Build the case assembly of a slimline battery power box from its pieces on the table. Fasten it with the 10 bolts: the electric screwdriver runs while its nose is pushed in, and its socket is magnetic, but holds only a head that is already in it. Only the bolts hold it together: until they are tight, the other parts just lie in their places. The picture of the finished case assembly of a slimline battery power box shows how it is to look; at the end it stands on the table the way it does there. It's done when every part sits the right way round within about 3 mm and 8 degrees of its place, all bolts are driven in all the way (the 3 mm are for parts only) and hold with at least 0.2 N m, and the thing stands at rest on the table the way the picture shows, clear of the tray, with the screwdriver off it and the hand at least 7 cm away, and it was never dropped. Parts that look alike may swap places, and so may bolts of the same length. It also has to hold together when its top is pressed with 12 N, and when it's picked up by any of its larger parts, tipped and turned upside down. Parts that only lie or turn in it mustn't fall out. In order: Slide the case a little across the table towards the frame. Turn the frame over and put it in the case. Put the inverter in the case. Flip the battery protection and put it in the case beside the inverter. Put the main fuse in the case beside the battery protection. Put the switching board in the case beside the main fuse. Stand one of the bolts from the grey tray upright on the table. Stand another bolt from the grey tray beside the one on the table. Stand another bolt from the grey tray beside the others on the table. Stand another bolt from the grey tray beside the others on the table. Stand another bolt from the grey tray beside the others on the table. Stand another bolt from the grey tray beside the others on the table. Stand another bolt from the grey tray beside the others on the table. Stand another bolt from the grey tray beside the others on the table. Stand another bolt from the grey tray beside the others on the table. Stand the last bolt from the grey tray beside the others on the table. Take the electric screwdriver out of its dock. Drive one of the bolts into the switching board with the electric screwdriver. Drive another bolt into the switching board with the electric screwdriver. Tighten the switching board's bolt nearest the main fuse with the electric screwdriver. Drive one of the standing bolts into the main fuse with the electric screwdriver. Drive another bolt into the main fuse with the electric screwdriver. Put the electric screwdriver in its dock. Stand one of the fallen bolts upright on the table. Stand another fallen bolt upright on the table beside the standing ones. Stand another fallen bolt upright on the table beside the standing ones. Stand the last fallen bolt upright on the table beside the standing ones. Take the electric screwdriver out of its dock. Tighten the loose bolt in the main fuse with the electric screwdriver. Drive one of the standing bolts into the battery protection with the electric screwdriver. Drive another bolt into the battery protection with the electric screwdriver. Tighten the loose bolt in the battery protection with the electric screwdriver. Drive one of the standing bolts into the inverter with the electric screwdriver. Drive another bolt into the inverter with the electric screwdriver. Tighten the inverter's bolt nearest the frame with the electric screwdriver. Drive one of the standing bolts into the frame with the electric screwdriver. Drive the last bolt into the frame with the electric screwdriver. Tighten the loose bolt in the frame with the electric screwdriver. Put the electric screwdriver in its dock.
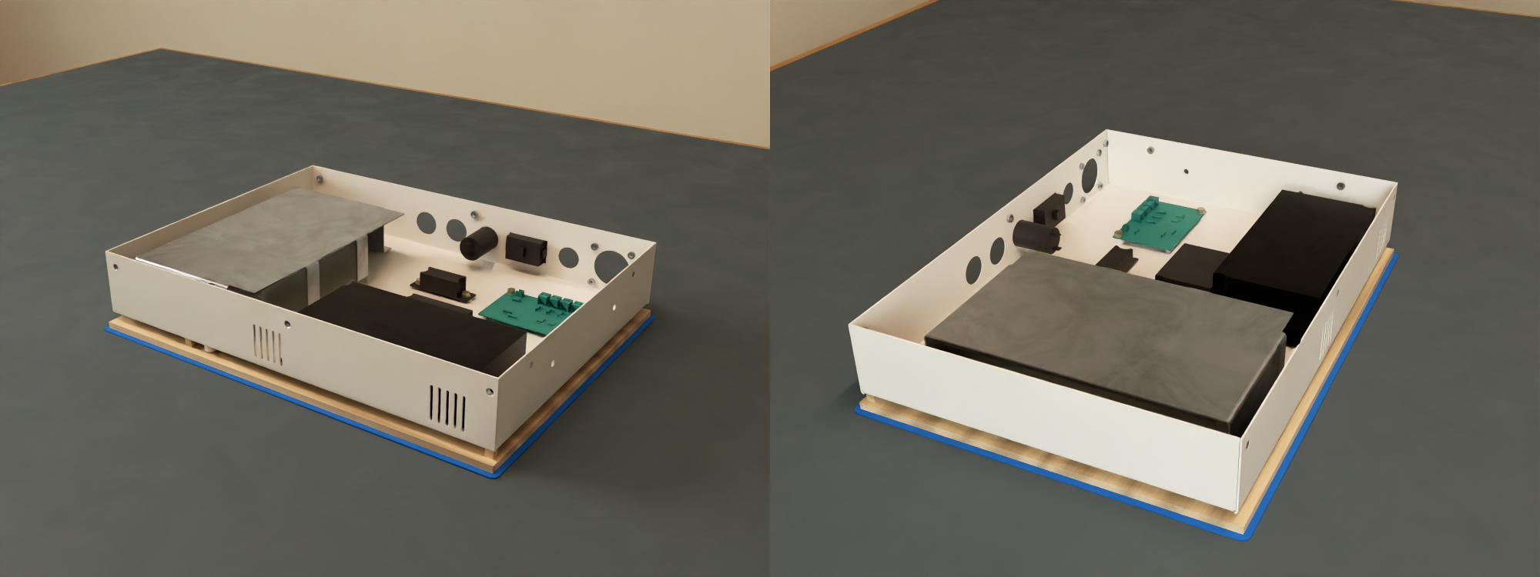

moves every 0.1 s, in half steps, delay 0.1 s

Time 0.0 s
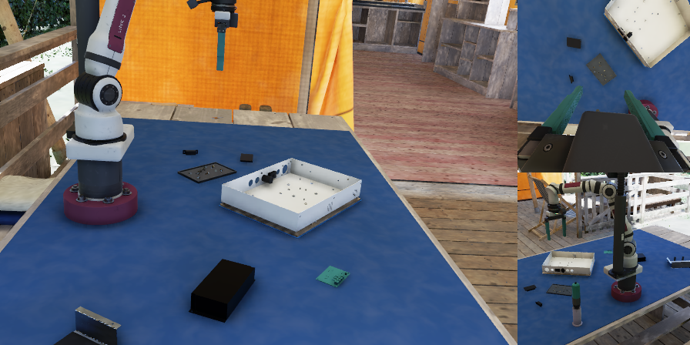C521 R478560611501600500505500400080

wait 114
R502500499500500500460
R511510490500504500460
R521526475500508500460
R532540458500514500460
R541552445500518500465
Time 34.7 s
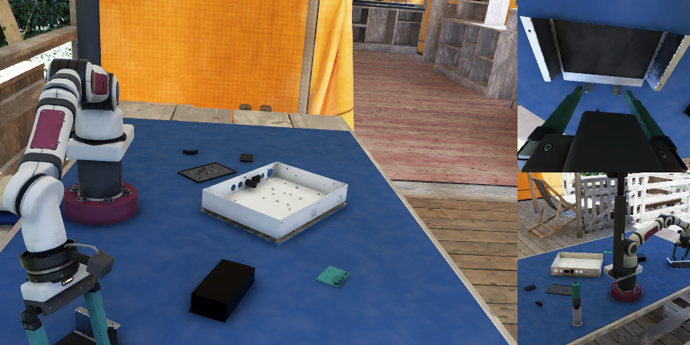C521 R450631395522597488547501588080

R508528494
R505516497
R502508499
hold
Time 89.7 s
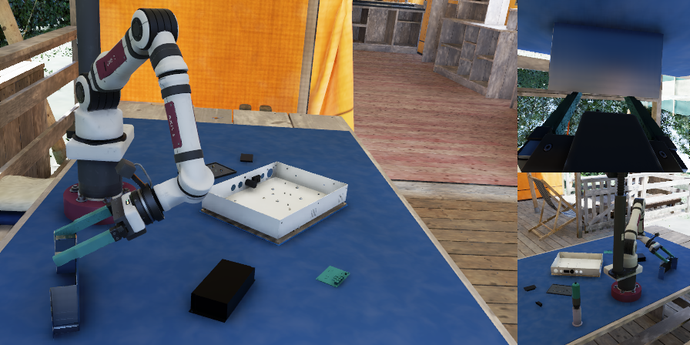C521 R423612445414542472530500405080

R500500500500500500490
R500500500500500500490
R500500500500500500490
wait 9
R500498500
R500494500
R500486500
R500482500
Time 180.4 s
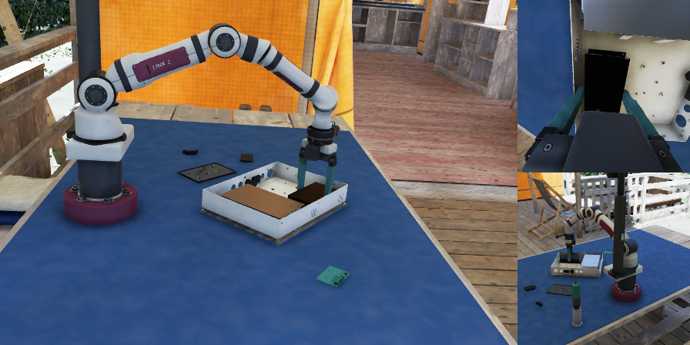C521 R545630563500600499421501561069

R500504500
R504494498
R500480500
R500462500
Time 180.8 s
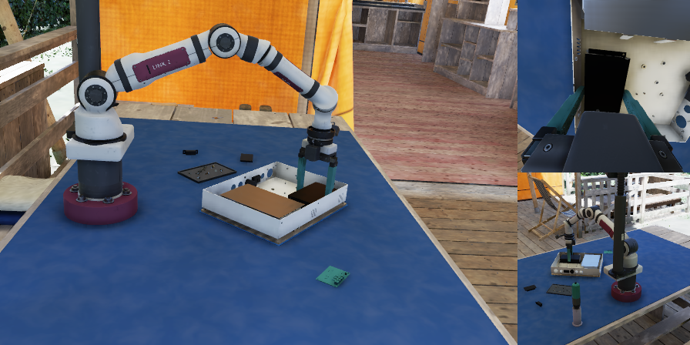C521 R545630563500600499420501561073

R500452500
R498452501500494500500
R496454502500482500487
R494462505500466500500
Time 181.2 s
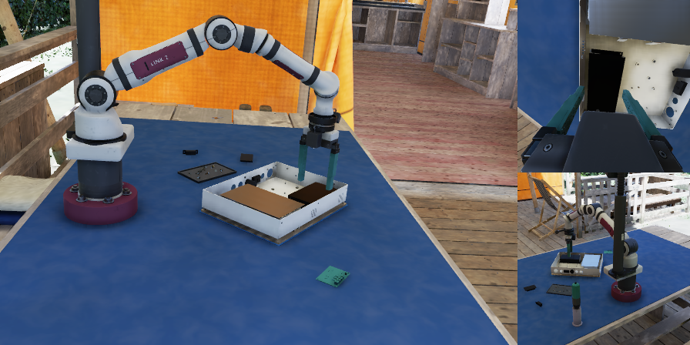C521 R545621563501600499419501559073

R489476510500454500500
R488488511500446500500
R488496511500444500500
R487500509500444500500
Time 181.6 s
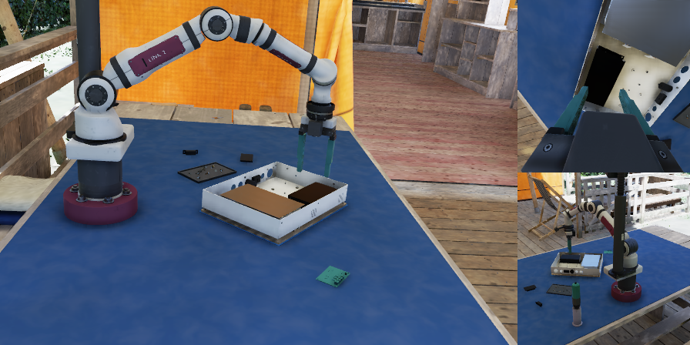C521 R542615565502600499403502525060

R488504506498444501500
R488508506498444501500
R487510509500444500500
R488512511500444500500
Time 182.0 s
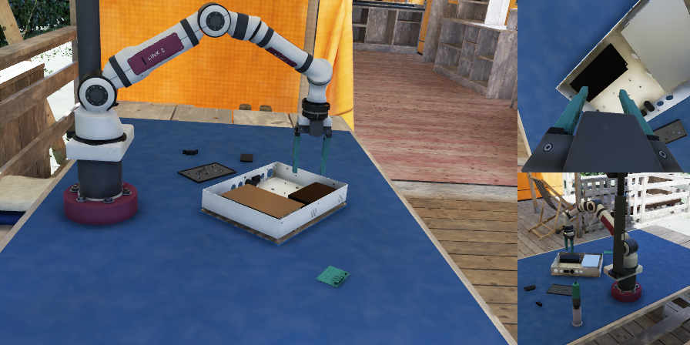C521 R539616566501600499402501482060

R488516511500444500500
R487520509500444500500
R487524509500444500500
R489532508500448500500
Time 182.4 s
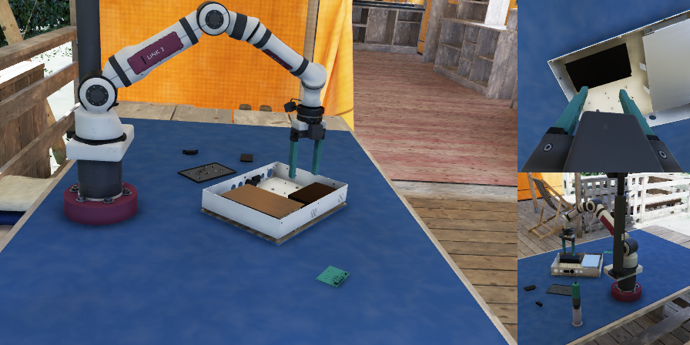C521 R537619568502600500416501446060

R490540507500456500500
R496538505500470500500
R498534501500486500500
R498520501500496500500
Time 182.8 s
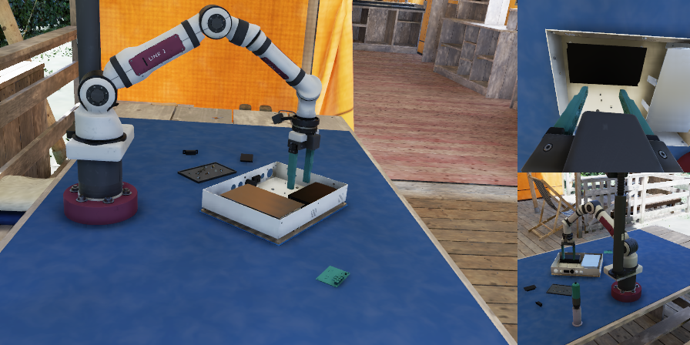C521 R535627569501600500438501422060

R500508500
hold
hold
hold
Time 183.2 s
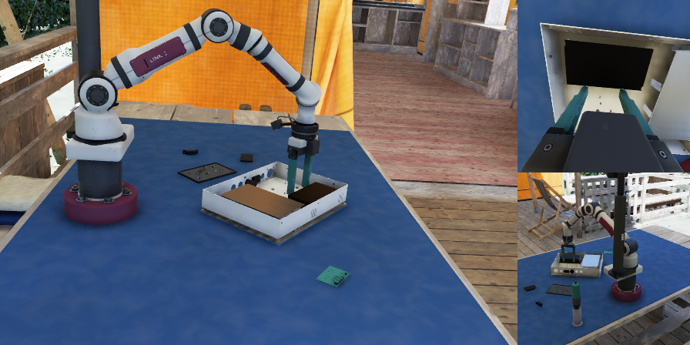C521 R535630569501600500439501421060

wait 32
R503500496
R507500492
R509500491
R510500493
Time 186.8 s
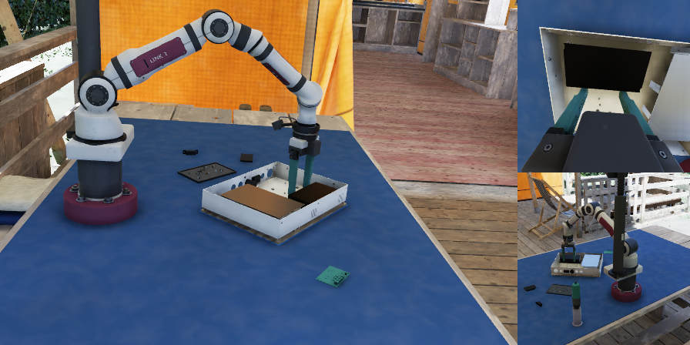C521 R536630568501600500439501421060

R509500495
hold
hold
hold
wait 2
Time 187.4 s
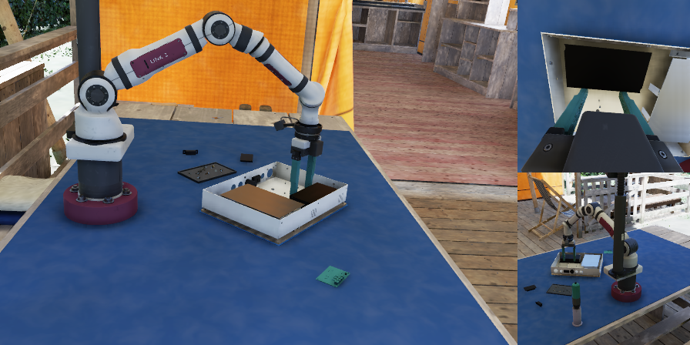C521 R537630568501600500439501421060

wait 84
R504500498
R505502497
hold
hold
hold
hold
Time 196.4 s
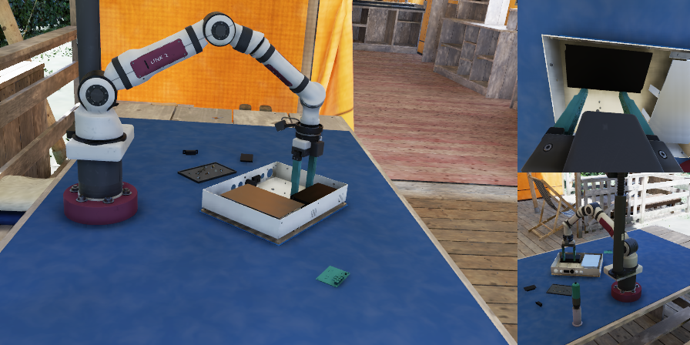C521 R538630567501600500439501421060

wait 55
R500500500
R497498504
R492494506
R490482514497494499500
R490466523496484497520
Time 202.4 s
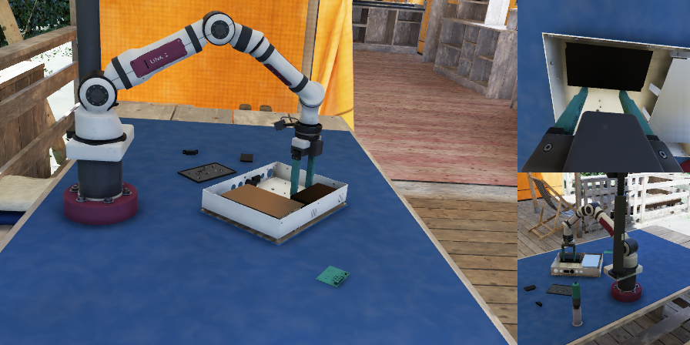C521 R537629568501600500439501421060

R489462531495468494500
R492464536491456491500
R492472540486450491500
R493480542486448491500
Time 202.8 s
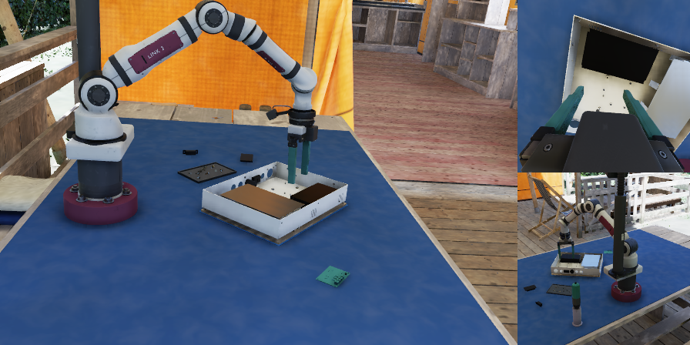C521 R535622574506600496458499409080

R494486544486448491500
R494488544485448492500
R491490543485448492500
R486490543485450492500
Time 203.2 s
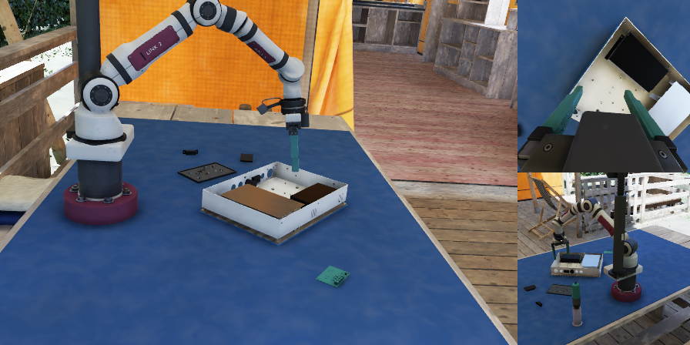C521 R534618583516598489496490401080

R486492543483450493500
R486492543481450494500
R486494543481450494500
R485496544481450494500
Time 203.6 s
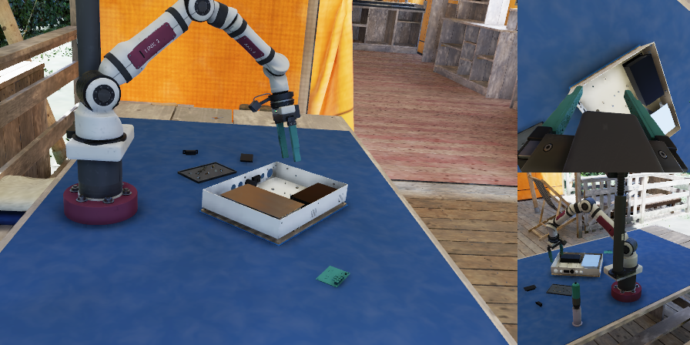C521 R531616593526595484533476409080

R485498544478450493500
R484500542478452493500
R483500541477452494500
R483498541477452494500
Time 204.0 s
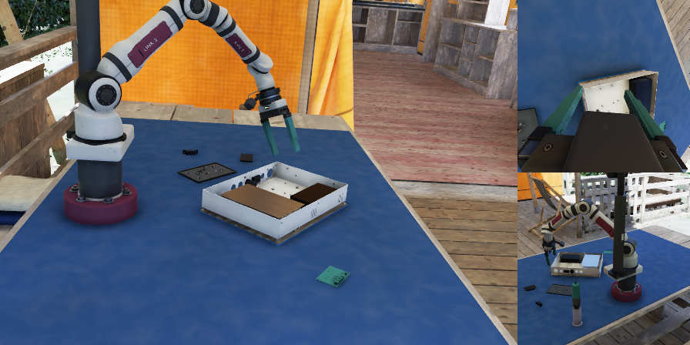C521 R528615603537591481563460433080

R482500543477452494500
R480502544475452495500
R477504543472452494500
R475504542472454494500
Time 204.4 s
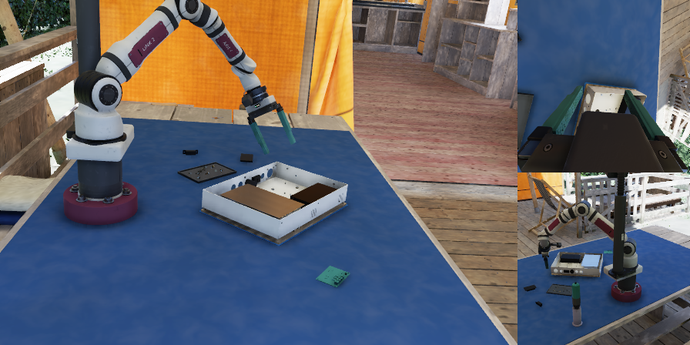C521 R524615614550584480580446474080

R477504542472456494500
R476502540471456492500
R473504539469456493500
R473506539469456493500
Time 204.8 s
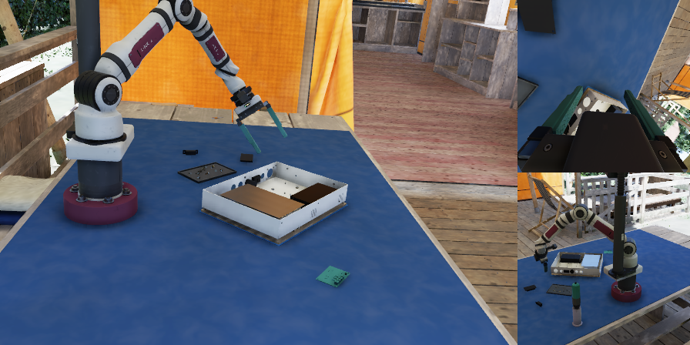C521 R519615622559578480580441510080

R473506539467456493500
R473506539466458491500
R471506540466460491500
R471508540466460491500
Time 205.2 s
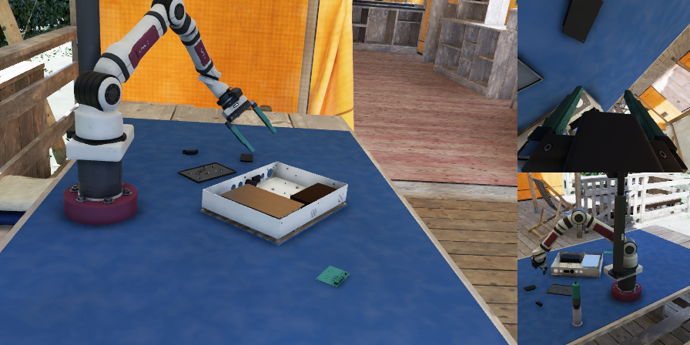C521 R513616631570569483567445550080

R470510538464460492500
R468514539463462490500
R467516540462462488500
R468516537462464488500
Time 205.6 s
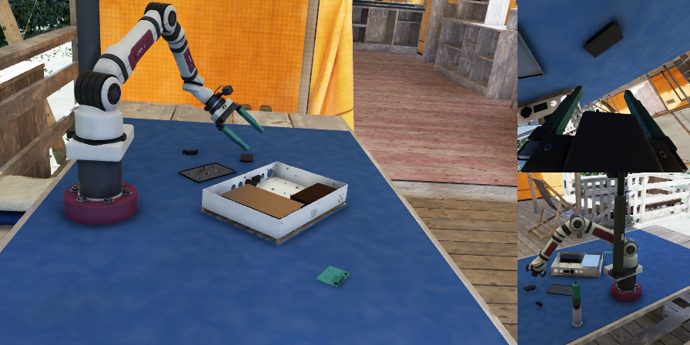C521 R507619640579560487544459580080

R465520536462464488500
R462528536460466487500
R464536530462470488500
R471544526469474489500
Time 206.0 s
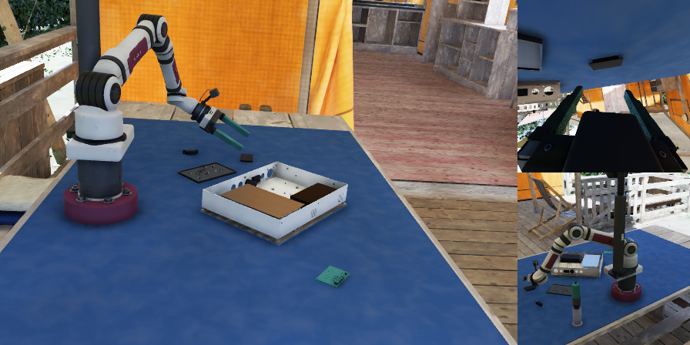C521 R498623649587548493517484597080

R485538519480482492500
R502526508491490496500
R508516503497496499500
hold
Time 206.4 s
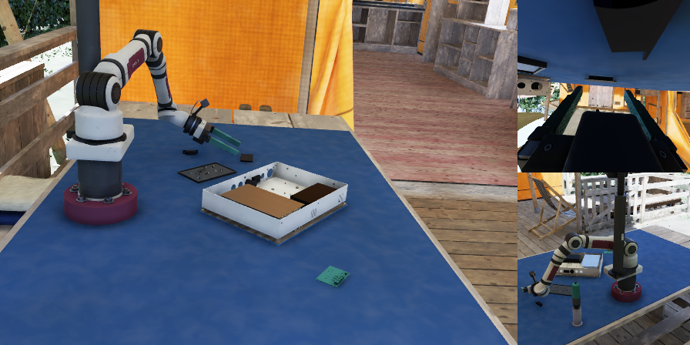C521 R495631653591542497503500600080

hold
hold
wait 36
R509506495
R519512488499500503500
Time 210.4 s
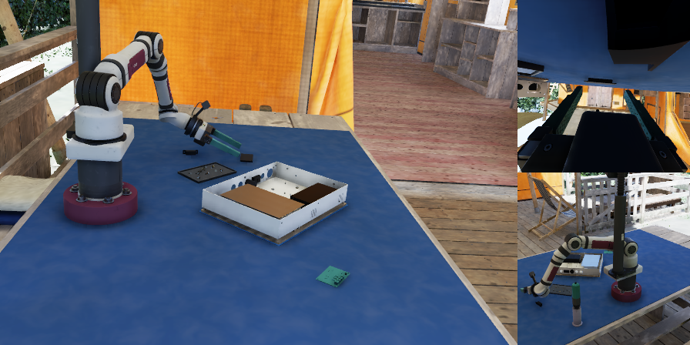C521 R495632653591542498503500600080

R526516489
R530518493
R529514496
R521510501500500500500
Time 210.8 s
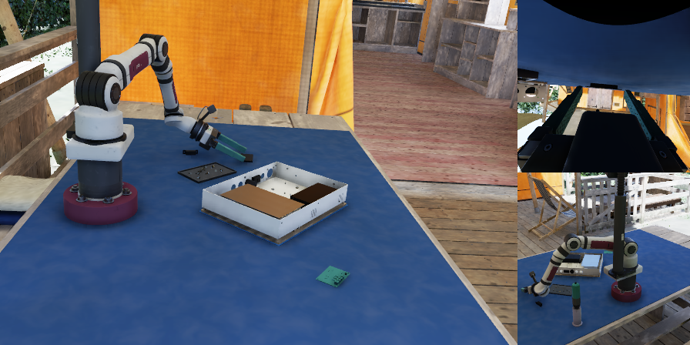C521 R501635651590543497503501600080

R511506499
hold
R504502498500502500494
hold
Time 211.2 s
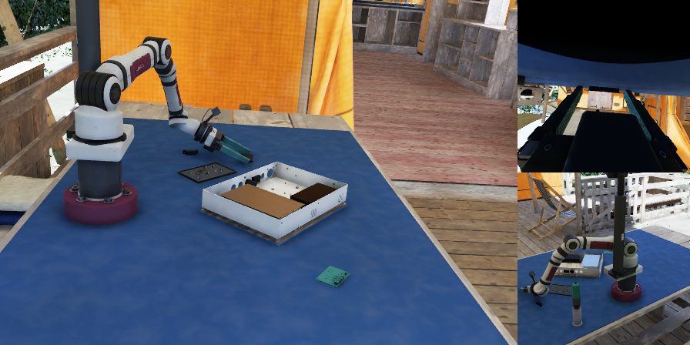C521 R503636651590543497503501600080

hold
R503502501500500500494
hold
R500502500500498500494
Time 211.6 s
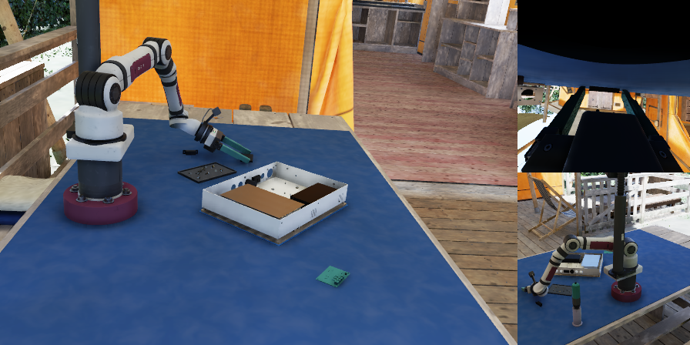C521 R504636651590543497503501600068

hold
R500502500498500501494
hold
R500504500500500500500
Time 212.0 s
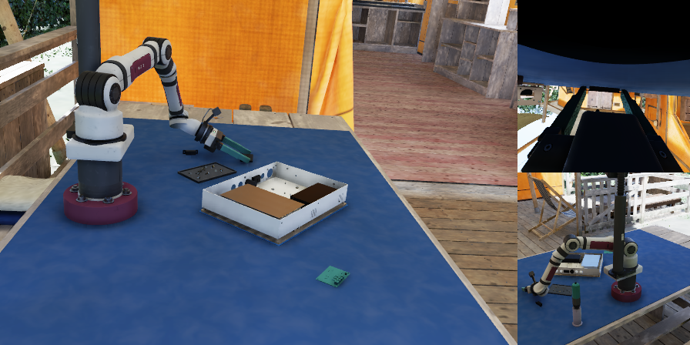C521 R504636651590543497503501600066

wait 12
R500502500
R500496500
R500490500
R500484500
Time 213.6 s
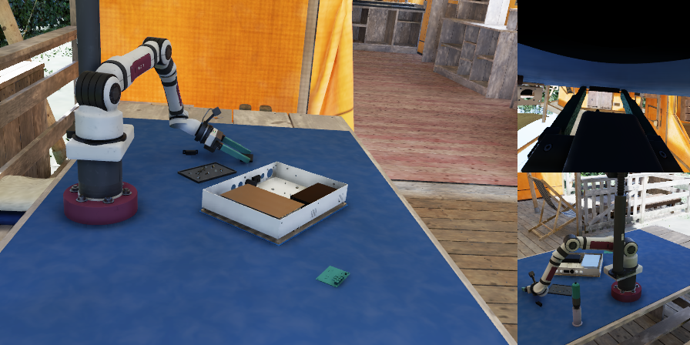C521 R504636651590543497503501600065

R497478499503502501500
R492472502512508501500
R485468506522516502500
R477470508533524503500
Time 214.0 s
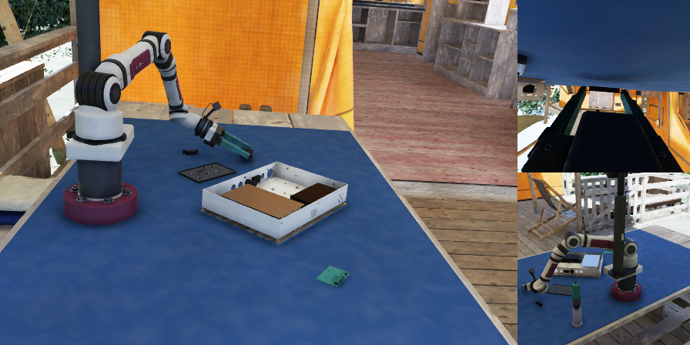C521 R503631651590544497505497600065

R471478509542530503500
R469484509544532502500
R469488509545532504500
R467490510547532503500
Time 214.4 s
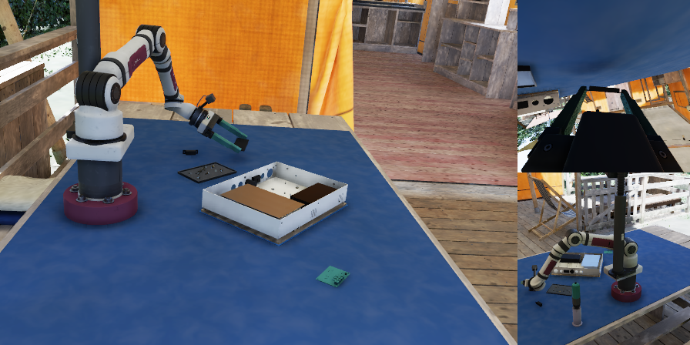C521 R497626653588547492526468591065

R467492510544534502500
R467492510544534502500
R467494510544534502500
R469496509544534502500
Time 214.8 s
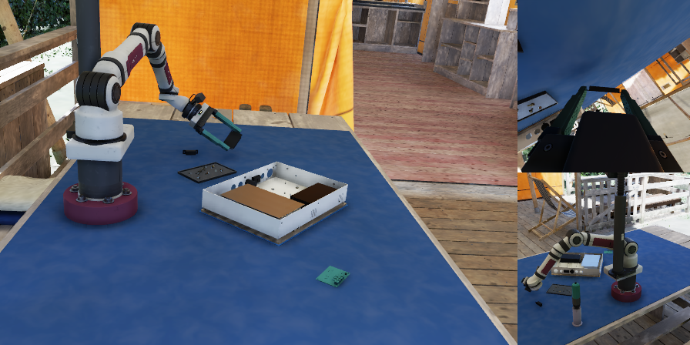C521 R490624655584552488547441566065

R468496508544536502500
R468496508542536503500
R468498508542536503500
R467498506541536501500
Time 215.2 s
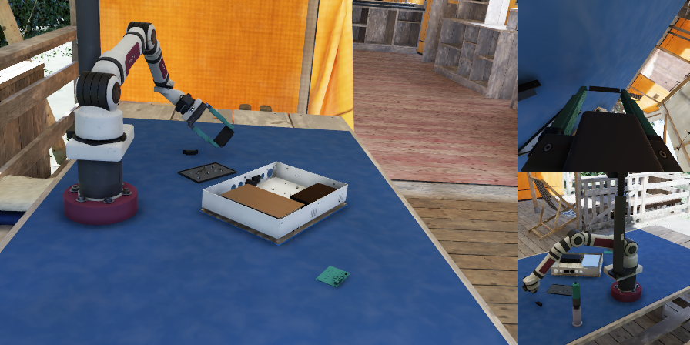C521 R483623656580558484560425528065

R465498507541538501500
R466500504539538502500
R466500504539538502500
R466500504539540502500
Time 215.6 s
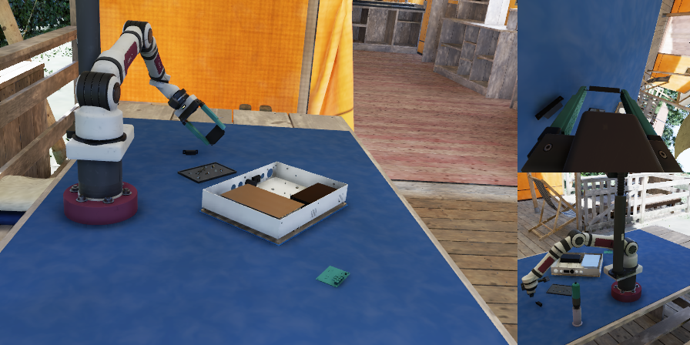C521 R475623657574564482563424486065

R466500504538540503500
R465502502538542503500
R467502501537542501500
R467500501535542502500
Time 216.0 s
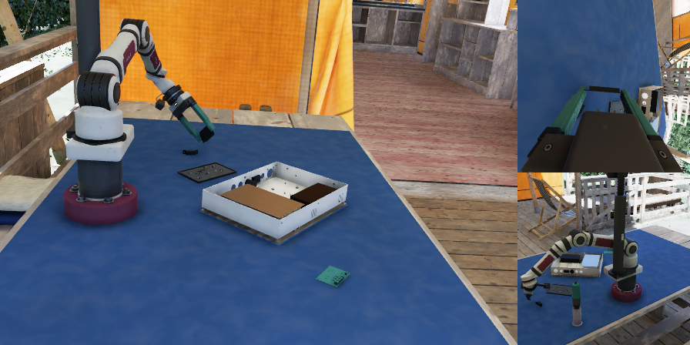C521 R466623657567572480550437441065

R467500501535542502500
R465502502535544502500
R464504501533544503500
R464506501531546504500
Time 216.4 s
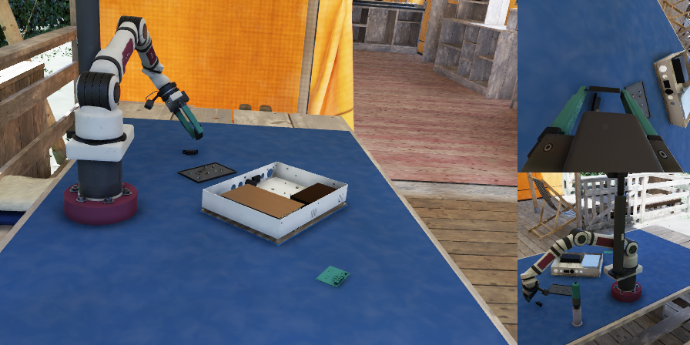C521 R460624658561577480530454416065

R466506500531546504500
R466508500531546504500
R466510500530548505500
R467512497527548504500
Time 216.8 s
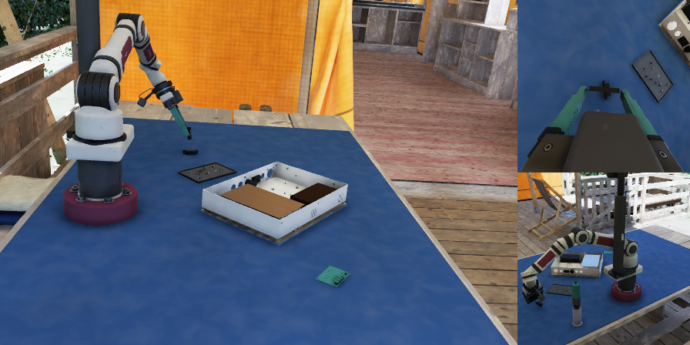C521 R452625658552583480499478403065

R468514499525548505500
R471520497522544504500
R478526498518536504500
R487528498511520503500
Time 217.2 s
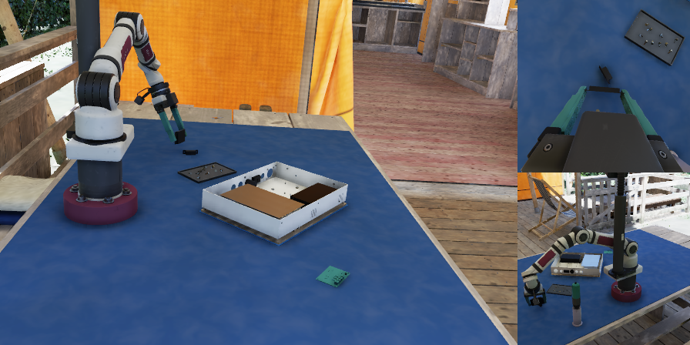C521 R444630657542589480461498408065

R495524498505508502500
hold
R500502500
hold
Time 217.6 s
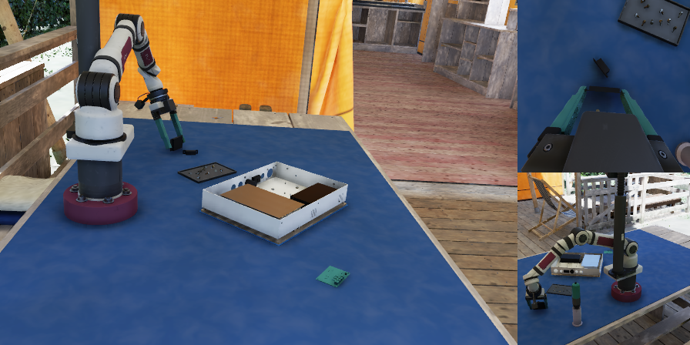C521 R443634657539590481455501411065

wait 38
R500502500
R500508500
R500510500502502499500
R498506501
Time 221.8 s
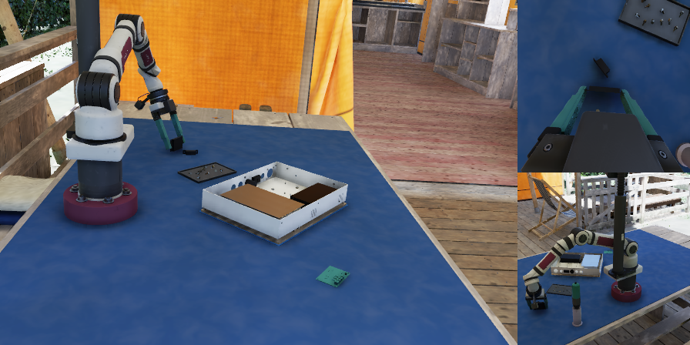C521 R443635657539590481455501411065

R498504501
hold
R500502500
R500502500
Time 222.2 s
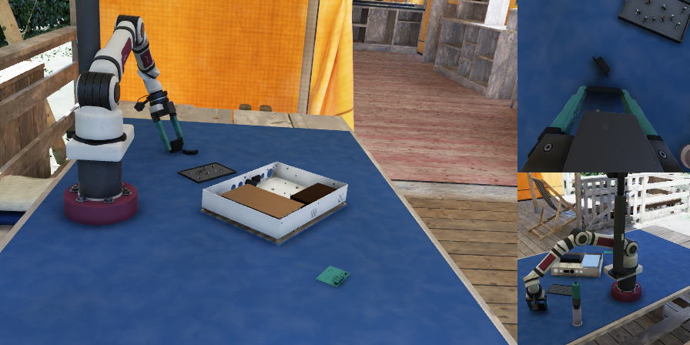C521 R442636657539590481455502411065

R500504500
hold
R500502500
R500502500
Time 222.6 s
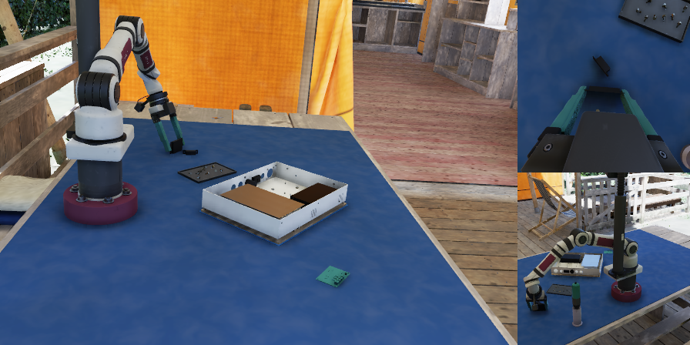C521 R442636657539590481455501411065

R500504500
R500506500
R500500500
hold
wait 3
